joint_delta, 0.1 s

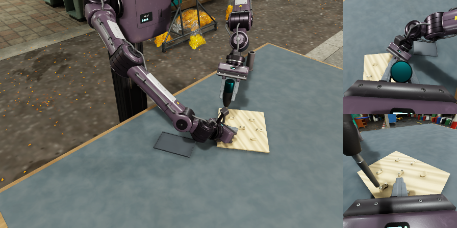R joints 71 16 -122 39 13 51 -102, 650 -12 22, 10 88 -47, 99 -11 1, 0. L joints 100 25 -109 86 -40 10 -87, 600 -25 169, 26 -51 -82, -89 -45 0, 35. Torso joints 687. Base. Camera 1070 -746 772, -57 52 -64, 68 73 -1

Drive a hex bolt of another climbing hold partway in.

R497496495495495499500500 L501500500499500501500465 B500500500
